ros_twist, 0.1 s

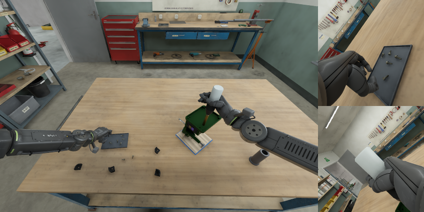R 520 -170 352, 34 94 1, 94 -34 8, 0, tips 15 44 98, 17 47 105, 4 36 100, -11 43 104, -24 56 92. L 524 299 38, 15 0 -99, -88 45 -14, 5, tips 15 -27 91, 15 -52 91, 5 -36 62, -8 -34 55, -18 -33 50. Base. Camera 135 1 673, 72 0 -69, 0 -100 0

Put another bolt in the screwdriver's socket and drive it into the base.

right_twist: {linear: {x: 0.000, y: 0.000, z: 0.000}, angular: {x: 0.00, y: 0.00, z: 0.00}}
right_gripper: {position: 0.000}
right_thumb: {thumb_x: 0.000, thumb_y: 0.000, thumb_z: 0.000}
right_index: {index_x: 0.000, index_y: 0.000, index_z: 0.000}
right_middle: {middle_x: 0.000, middle_y: 0.000, middle_z: 0.000}
right_ring: {ring_x: 0.000, ring_y: 0.000, ring_z: 0.000}
right_little: {little_x: 0.000, little_y: 0.000, little_z: 0.000}
left_twist: {linear: {x: -0.018, y: 0.000, z: -0.017}, angular: {x: -0.05, y: 0.29, z: 0.00}}
left_gripper: {position: 0.005}
left_thumb: {thumb_x: 0.000, thumb_y: 0.000, thumb_z: 0.000}
left_index: {index_x: 0.000, index_y: 0.000, index_z: 0.000}
left_middle: {middle_x: 0.000, middle_y: 0.000, middle_z: 0.000}
left_ring: {ring_x: 0.000, ring_y: 0.000, ring_z: 0.000}
left_little: {little_x: 0.000, little_y: 0.000, little_z: 0.000}
cmd_vel: {linear: {x: 0.000, y: 0.000}, angular: {z: 0.00}}
